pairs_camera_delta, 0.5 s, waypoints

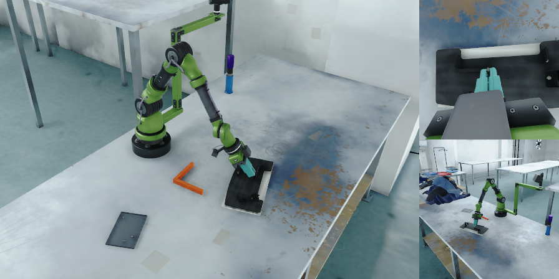R 160 127 1518, 53 73 43, -16 58 -80, 6. Camera 1005, 3 -82 -56

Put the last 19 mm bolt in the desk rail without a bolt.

position x=-1 y=+2 z=+1 grip=-6
